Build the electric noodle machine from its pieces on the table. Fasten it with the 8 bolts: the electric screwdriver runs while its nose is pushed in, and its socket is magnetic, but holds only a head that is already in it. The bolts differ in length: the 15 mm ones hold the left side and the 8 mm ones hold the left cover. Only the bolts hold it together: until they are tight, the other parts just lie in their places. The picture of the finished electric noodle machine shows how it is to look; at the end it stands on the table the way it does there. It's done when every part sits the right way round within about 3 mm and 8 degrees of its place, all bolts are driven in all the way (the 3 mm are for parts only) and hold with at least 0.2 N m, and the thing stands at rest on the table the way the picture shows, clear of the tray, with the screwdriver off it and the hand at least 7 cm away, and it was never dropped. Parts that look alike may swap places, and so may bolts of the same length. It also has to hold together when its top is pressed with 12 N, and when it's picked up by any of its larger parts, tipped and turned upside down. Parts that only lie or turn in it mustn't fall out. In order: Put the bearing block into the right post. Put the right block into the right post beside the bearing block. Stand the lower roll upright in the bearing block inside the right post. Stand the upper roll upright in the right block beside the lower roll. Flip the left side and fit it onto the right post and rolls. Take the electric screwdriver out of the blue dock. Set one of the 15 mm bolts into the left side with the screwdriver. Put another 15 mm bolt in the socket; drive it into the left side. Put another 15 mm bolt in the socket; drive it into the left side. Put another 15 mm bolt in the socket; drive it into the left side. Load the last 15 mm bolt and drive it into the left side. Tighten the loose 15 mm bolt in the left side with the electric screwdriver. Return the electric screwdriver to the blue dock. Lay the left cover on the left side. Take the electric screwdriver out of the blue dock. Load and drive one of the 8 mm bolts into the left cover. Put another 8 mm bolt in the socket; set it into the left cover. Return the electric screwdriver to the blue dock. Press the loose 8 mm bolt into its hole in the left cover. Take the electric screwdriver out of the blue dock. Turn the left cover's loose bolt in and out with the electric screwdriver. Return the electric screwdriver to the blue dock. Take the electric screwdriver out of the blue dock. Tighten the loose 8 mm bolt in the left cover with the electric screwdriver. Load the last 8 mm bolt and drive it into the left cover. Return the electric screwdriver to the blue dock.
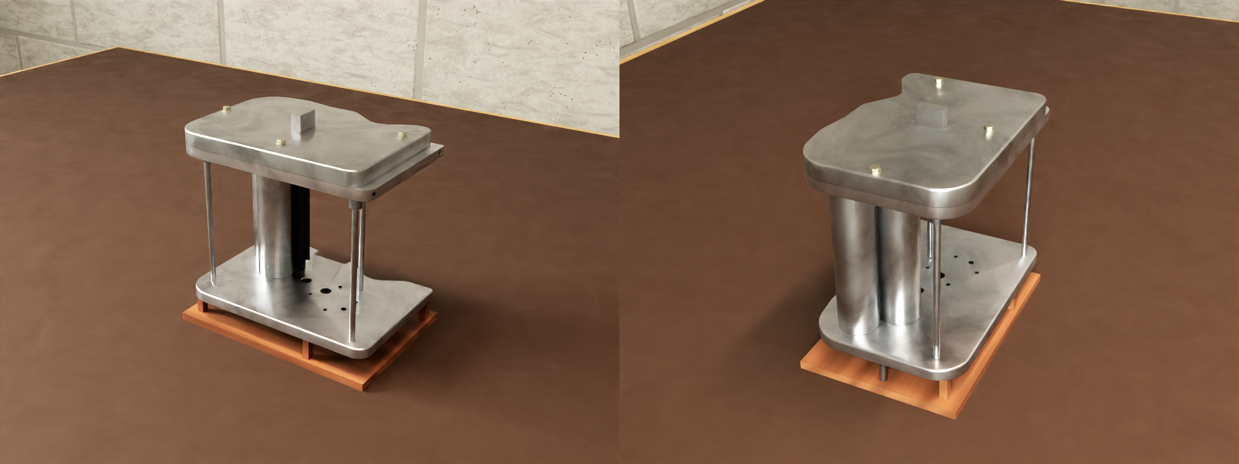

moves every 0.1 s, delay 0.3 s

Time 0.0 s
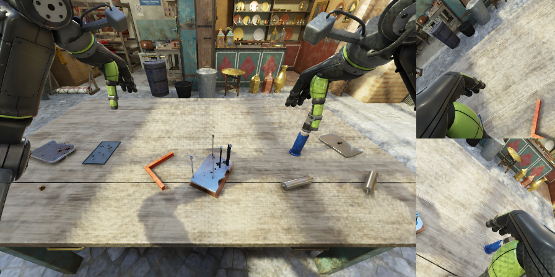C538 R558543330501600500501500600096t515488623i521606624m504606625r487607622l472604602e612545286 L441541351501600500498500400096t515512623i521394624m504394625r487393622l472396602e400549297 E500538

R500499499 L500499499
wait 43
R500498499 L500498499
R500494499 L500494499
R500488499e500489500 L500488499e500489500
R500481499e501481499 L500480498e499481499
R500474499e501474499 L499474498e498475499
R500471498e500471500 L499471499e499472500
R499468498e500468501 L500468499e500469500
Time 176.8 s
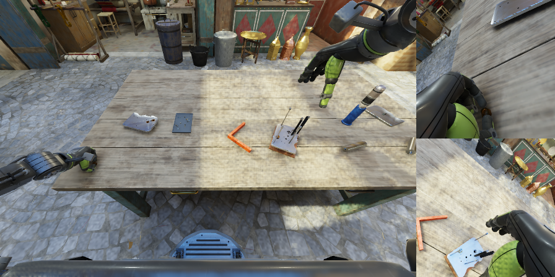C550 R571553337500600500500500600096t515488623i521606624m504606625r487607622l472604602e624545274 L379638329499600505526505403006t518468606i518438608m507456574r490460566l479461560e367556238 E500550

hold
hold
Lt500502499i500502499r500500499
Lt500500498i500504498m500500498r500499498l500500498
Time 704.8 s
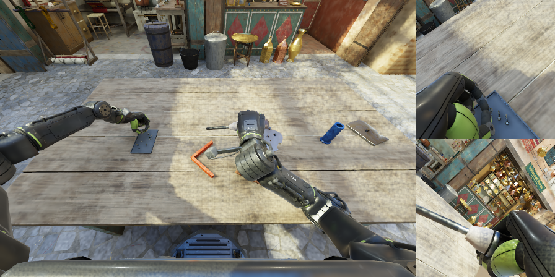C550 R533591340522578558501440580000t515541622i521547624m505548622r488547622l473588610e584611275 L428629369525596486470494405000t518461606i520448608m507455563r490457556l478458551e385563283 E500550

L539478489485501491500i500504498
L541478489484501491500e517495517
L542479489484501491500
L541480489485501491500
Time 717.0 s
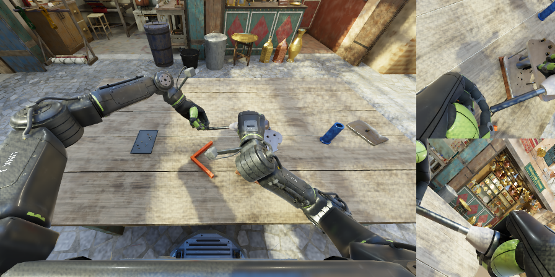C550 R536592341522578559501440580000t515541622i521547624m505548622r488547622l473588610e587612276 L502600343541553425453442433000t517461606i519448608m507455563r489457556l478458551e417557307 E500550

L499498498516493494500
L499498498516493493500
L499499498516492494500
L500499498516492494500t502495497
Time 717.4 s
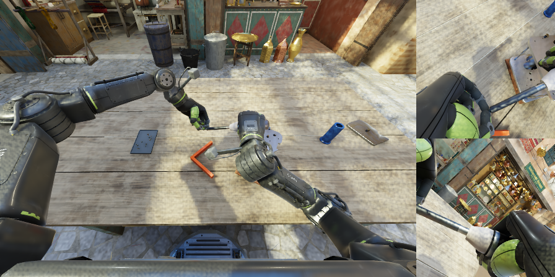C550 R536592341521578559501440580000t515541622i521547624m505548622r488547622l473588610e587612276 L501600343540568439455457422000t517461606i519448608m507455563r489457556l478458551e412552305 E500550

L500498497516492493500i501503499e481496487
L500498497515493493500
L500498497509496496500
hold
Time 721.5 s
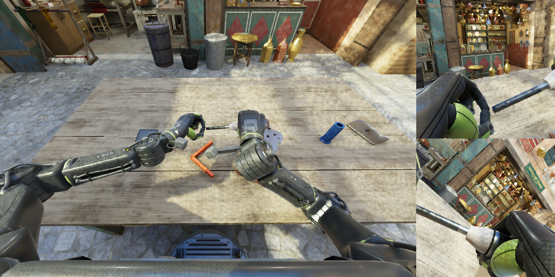C550 R533591340522578559501440580000t515541622i521547624m505548622r488547622l473588610e584611275 L498599345569564534496550413000t517459605i519450608m507455563r490457556l478458551e393583282 E500550

hold
hold
hold
hold
hold
hold
hold
hold
hold
hold
hold
hold
hold
hold
hold
hold
hold
hold
hold
hold
hold
hold
hold
hold
hold
hold
hold
hold
hold
Rt509523490
hold
hold
hold
hold
hold
hold
hold
hold
hold
hold
hold
hold
hold
hold
hold
hold
hold
Rt508523490
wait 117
L499499499t500499499i500501498m500501502r500500501l500501501
L498499500t500503500i499495499m500502507r500500504l501503503
L497500501t500507501i499490500m500502507r500501506l501502507
L496501501t500508502i499490501m499501508r500501504l501501505
L495501500i499494501r500501503l500500503
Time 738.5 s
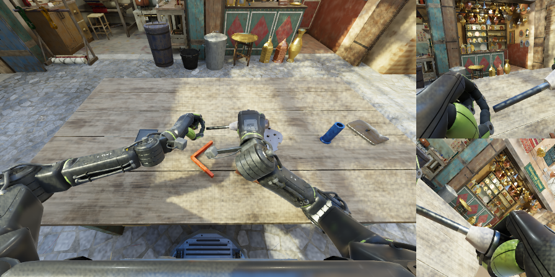C550 R536591341522578559501440580000t515541622i521547624m505548622r488547622l473588610e587612277 L501599346568564534496550413000t517459605i519449607m507455564r490457557l478459551e396584282 E500550

L495501500m500500504r500500502l500500502
L496501500r500500502
L498500500r500500502
Ll501500501
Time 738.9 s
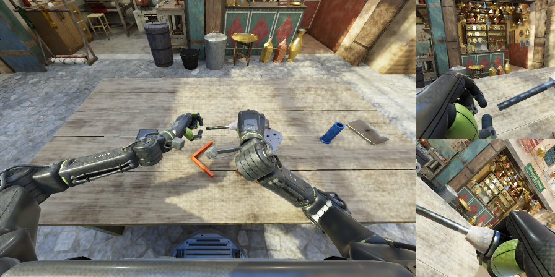C550 R533591340522578559501440580000t515541622i521547624m505548622r488547622l473588610e584611275 L496600345568564534496550413004t517467607i518439608m506457573r490459563l478461557e391583280 E500550

L500499499
L500499499r500501501l500500501
hold
hold
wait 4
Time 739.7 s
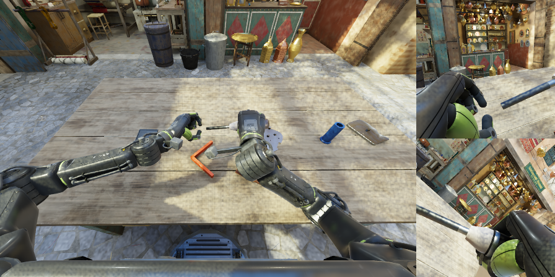C550 R533591340522578559501440580000t515541622i521547624m505548622r488547622l473588610e584611275 L495600346568564534496550413005t517468607i518439608m507457574r490459566l478461560e391583280 E500550

hold
R501498500500499499500 L501500499500501501500e500495503
R503496501500498498500 L502501499500502503500
R506493502500497495500 L502504499499503506500
R509488503501495491500 L504507498499504509500
R512485505501492488500 L505510498498506512500
R515482507501490486500 L505511498497507514500
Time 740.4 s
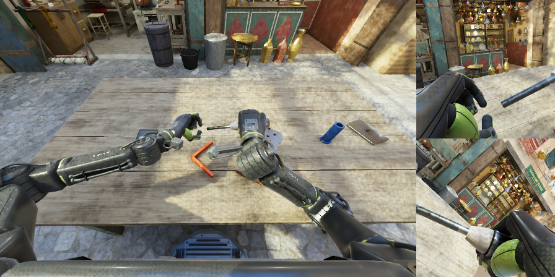C550 R534590340523577559498440580000t515541622i521547624m505548622r488547622l473588610e585611275 L495601346567567533493550413005t517468607i518439608m507457574r490460566l478461560e390581281 E500550

R518481508501490485500 L506511498497508515500
R518480508501490485500 L507512498497508516500
R516480508501490485500e530473500 L507513498497508516500
R516481508501490485500 L507513497497508516500
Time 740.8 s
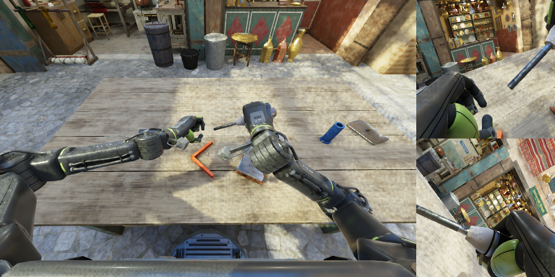C550 R539584344530571563477441577000t515541622i521547624m505548622r488547622l473588610e593605277 L497606345557579525477544413005t517468607i518439608m507457574r490460566l478461560e392575285 E500550

R516481507501490485500 L507512497497508516500e517474520
R517481507501490485500 L507513497497508516500
R517480508502490485500 L507513498497508516500
R516481508501490484500 L507515497496508516500
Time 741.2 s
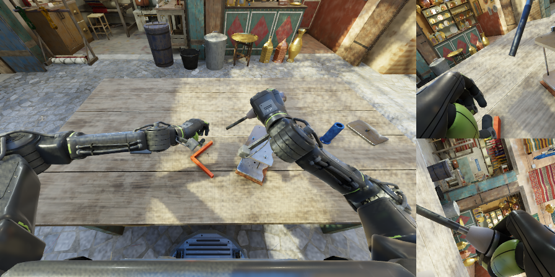C550 R550577349535563569453448571000t515541622i521547624m505548622r488547622l473588610e608594278 L502614345539591515458532415005t517468607i518439608m507457574r490460566l478461560e400567294 E500550

R516480507501490484500 L507512497497508515500
R516480506501489485500 L505509497498507513500
R517480506501489485500 L504506498498505510500
R517480507501490485500 L502504498499504507500
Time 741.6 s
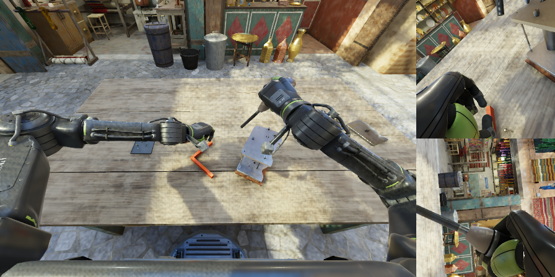C550 R557570353538552576432460562000t515541622i521547624m505548622r488547622l473588610e619583275 L504621344518598507442516420005t517468607i518439608m507457574r490460566l478461560e408558302 E500550

R517480508501490485500 L501503499499502504500
R515480508501490485500
R514481507501490485500 L499499499500500500500
R512483507501491487500
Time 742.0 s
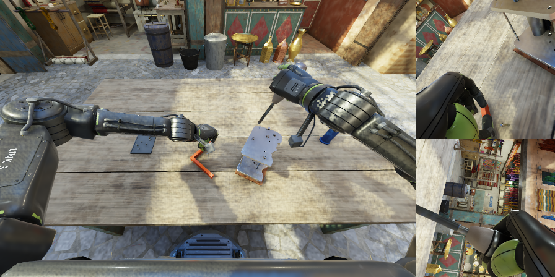C550 R564562357537542583416477549000t515541622i521547624m505548622r488547622l473588610e627572269 L505624344505600504435506425005t517468607i518439608m507457574r490460566l478461560e415553306 E500550

R510485505501493490500
R507489503501496493500
R503494501500498496500
R501497500
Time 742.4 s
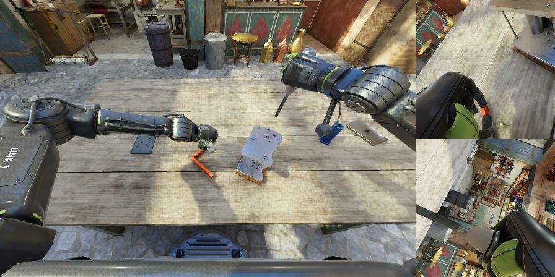C550 R570555361533533588407495537000t515541622i521547624m505548622r488547622l473588610e631563265 L505624344504600504435505425005t517468607i518439608m507457574r490460566l478461560e416553307 E500550

R499498499
hold
hold
hold
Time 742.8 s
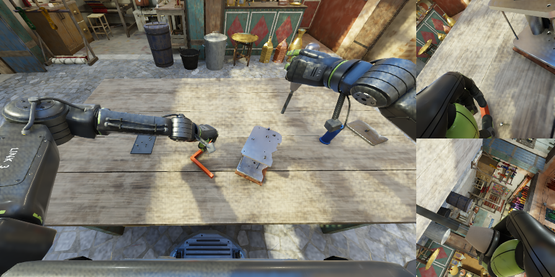C550 R572553362532531589406499534000t515541622i521547624m505548622r488547622l473588610e631561264 L505624344504600504435505425005t517468607i518439608m507457574r490460566l478461560e416553307 E500550

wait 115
L498501500500502500500
L497505500500505500500
L496509501500509500500e499498500
Re500501500 L495514501500512500500
L495515501500514500500
L496514502501514500500
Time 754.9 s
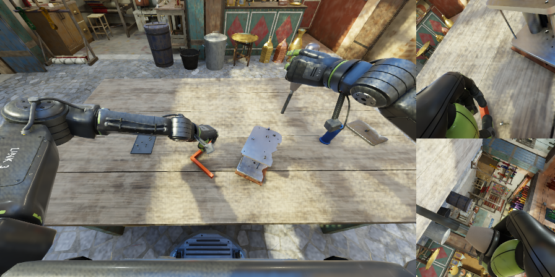C550 R572553362532531589406499534000t515541622i521547624m505548622r488547622l473588610e631561264 L505625344504600503432505427005t517468607i518439608m507457574r490460566l478461560e416553307 E500550

L496513501500511500500
L497507501500507500500
L498503500500504500500
hold
